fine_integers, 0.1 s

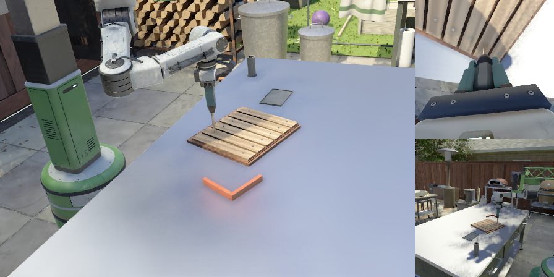R 662 2 911, 0 0 -100, 39 -92 0, 31. Base. Camera 1344 -1214 1559, -44 75 -50, 89 45 -10
66207,246,91113,-30755,-6248,-73,3067,0,0,0

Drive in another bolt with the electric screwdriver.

66230,225,90794,-30754,-6251,-82,0,0,-16,0
